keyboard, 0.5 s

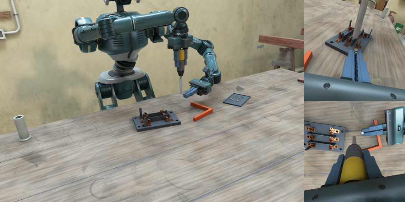R 114 279 1057, 0 100 1, 82 0 58, 35. L 144 448 1086, -80 23 -56, -58 -2 81, 3. Base. Camera 529, -2 40 92, 100 6 0

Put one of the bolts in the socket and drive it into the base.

R> x14 L> a19 f7 s14 x3
